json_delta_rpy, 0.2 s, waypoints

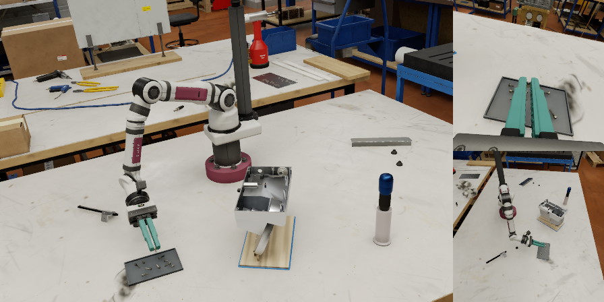R 370 -364 61, 93 2 -35, 5 -100 8, 6. Camera 1382 -471 818, -85 29 -45, 37 92 -10

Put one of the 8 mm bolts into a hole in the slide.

{"arm": {"position": {"x": 13.1, "y": 19.7, "z": 24.8}, "rotation": {"roll": -5.8, "pitch": 0.4, "yaw": 6.8}, "grip": 0.00}}
